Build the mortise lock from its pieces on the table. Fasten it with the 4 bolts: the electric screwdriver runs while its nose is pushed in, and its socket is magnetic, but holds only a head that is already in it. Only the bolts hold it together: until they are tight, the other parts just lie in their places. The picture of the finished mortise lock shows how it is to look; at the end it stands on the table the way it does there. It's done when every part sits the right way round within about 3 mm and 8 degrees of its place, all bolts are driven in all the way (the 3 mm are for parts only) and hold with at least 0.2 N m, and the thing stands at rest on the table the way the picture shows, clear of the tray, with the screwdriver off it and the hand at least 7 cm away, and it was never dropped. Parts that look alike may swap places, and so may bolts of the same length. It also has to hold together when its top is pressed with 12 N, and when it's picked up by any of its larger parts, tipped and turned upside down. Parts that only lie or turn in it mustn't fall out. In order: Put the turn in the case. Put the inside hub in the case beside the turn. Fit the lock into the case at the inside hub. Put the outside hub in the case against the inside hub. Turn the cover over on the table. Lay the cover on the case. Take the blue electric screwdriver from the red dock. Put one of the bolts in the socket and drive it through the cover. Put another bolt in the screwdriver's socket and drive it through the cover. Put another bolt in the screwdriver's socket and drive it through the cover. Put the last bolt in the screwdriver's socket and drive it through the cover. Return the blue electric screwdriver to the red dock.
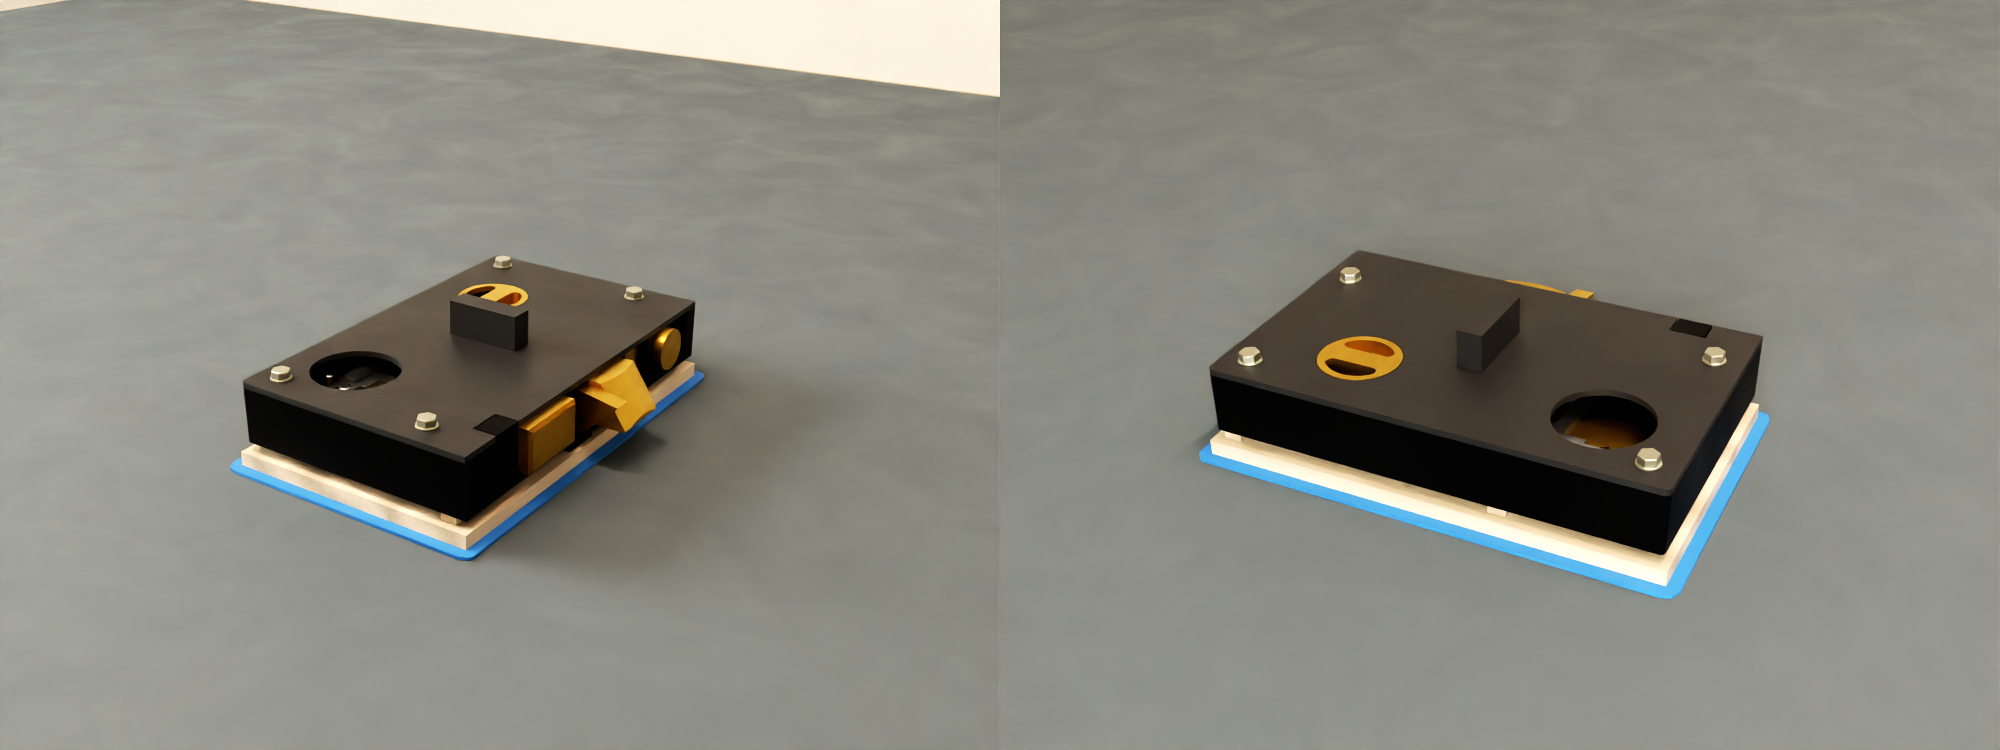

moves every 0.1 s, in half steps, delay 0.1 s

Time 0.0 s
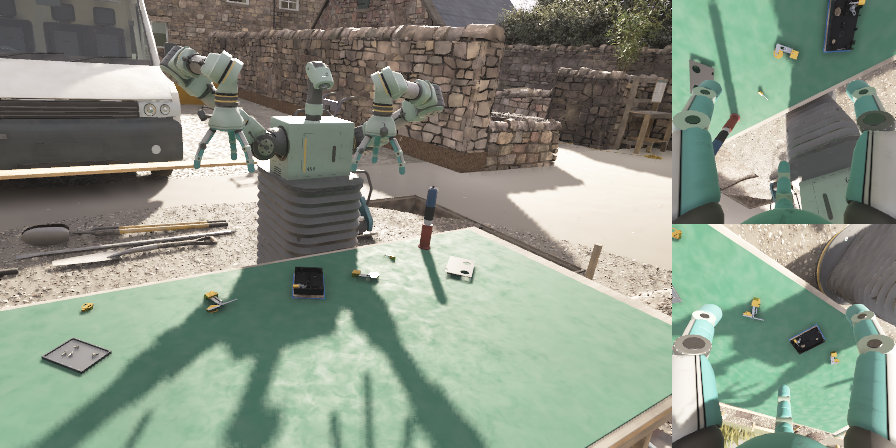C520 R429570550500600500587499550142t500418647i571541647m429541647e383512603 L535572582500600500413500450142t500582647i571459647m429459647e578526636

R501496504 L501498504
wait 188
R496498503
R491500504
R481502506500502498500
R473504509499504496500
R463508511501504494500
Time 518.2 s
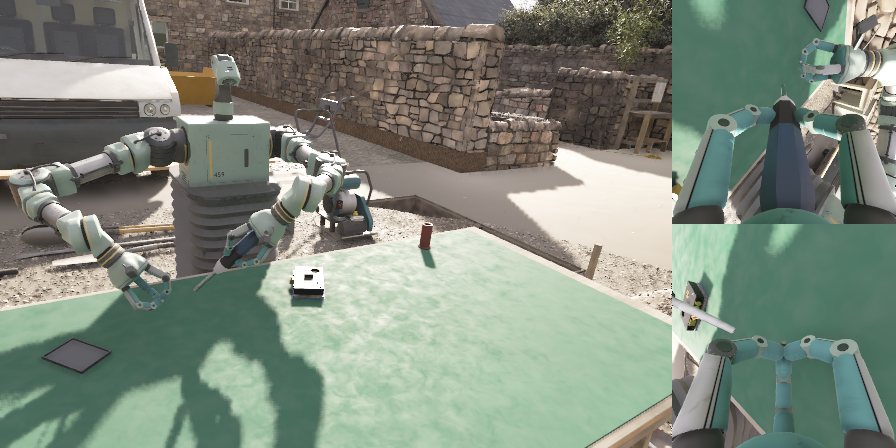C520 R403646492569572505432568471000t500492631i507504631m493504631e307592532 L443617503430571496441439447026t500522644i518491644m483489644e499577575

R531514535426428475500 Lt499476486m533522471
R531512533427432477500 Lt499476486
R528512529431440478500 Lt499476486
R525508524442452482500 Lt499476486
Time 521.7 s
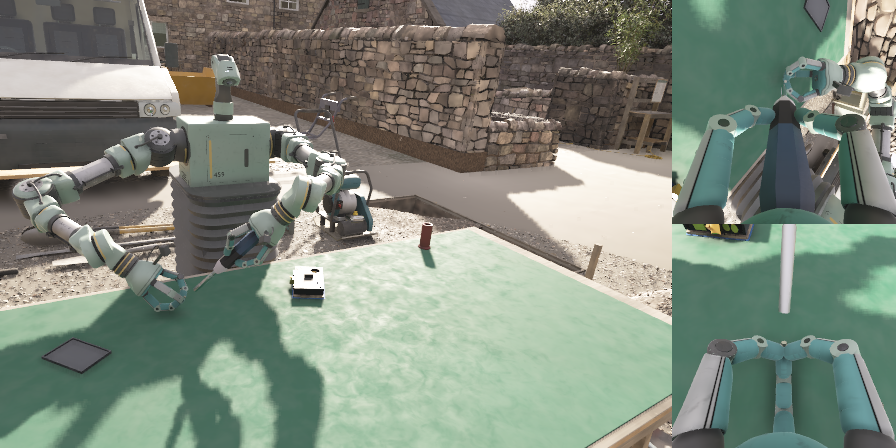C520 R411650500580560506480536409000t500492631i507504631m493504631e307598534 L443617503430571496441439447026t500522644i518490644m482489644e499577575

L499496504t499476486
L493500505t499476486
L487506505t499476486
L480510504498500502500t499476486
L478510502t499476486
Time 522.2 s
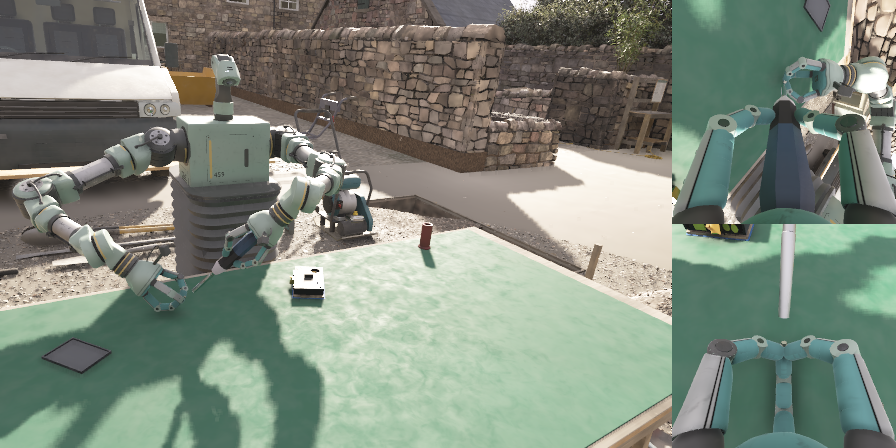C520 R411650500580560506480536409000t500492631i507504631m493504631e307598534 L442618503429571496442438447026t500522644i518490644m482489644e498578575

L482508503t499476486
R501496504 L489504504t499476486
L495502505t499476487
R499494504 L497500505t499476487
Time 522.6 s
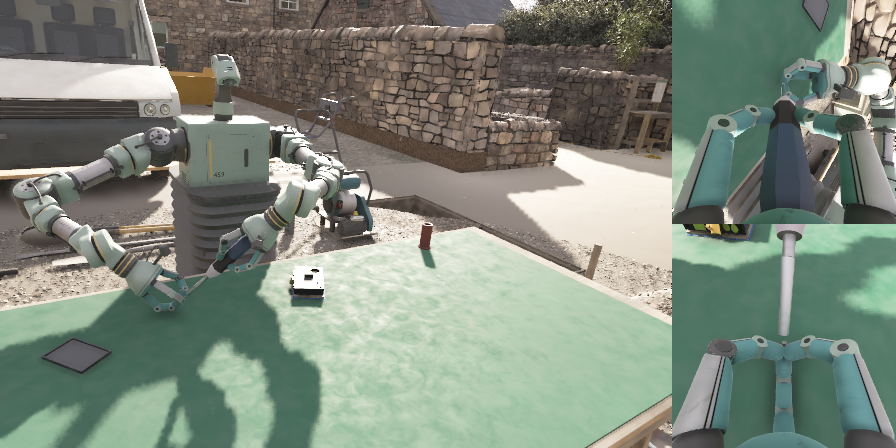C520 R411650500580560506480536409000t500492631i507504631m493504631e307598534 L439620503429570495442438448026t500522644i518490644m482489644e497580575

L496500503t499476487
L494500503t499476487
L494500503t499476487
L495500505t499476487
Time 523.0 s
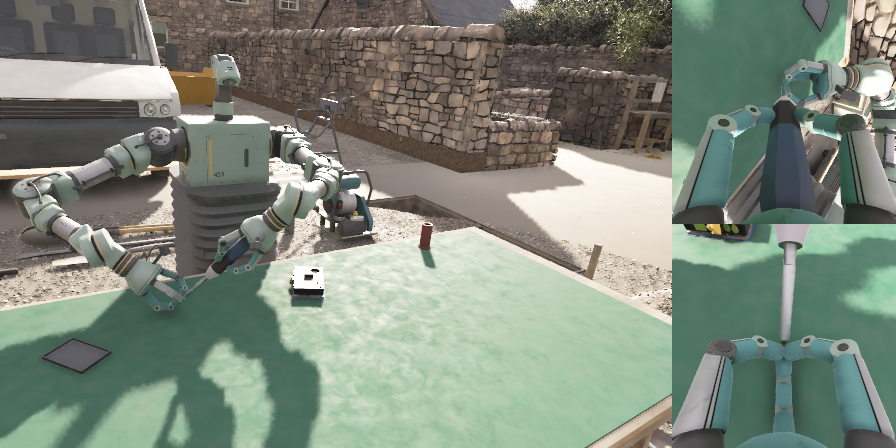C520 R411650500580560506480536409000t500492631i507504631m493504631e306598534 L438621502429570495442438447026t500522644i518490644m482489644e497580574

L495500505t499476487
L495500505t499476487
L495500505t499476487
L495500505t499476487i468516476
